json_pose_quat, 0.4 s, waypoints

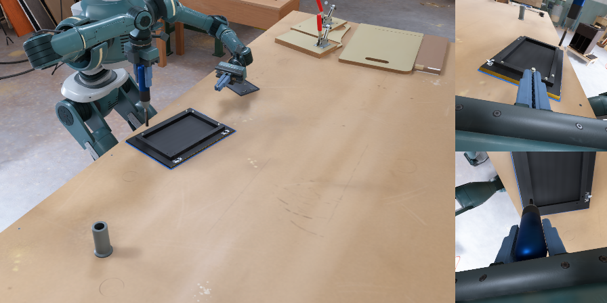R 307 -217 218, 0 -1 -100, 99 -17 0, 35. L 421 73 95, 1 -98 -20, -100 -1 0, 2. Base. Camera 1247 -1395 991, -39 72 -58, 88 48 2
{"right": {"position": [0.307, -0.217, 0.218], "rotation": [0.004, 0.764, 0.645, -0.006], "gripper": 0.035}, "left": {"position": [0.421, 0.073, 0.095], "rotation": [0.446, 0.549, -0.545, 0.450], "gripper": 0.002}, "base": [0.000, 0.000, 0.000]}

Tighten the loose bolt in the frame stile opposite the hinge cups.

{"right": {"position": [0.336, -0.090, 0.225], "rotation": [0.005, 0.765, 0.644, -0.006], "gripper": 0.000}, "left": {"position": [0.420, 0.073, 0.094], "gripper": 0.000}}
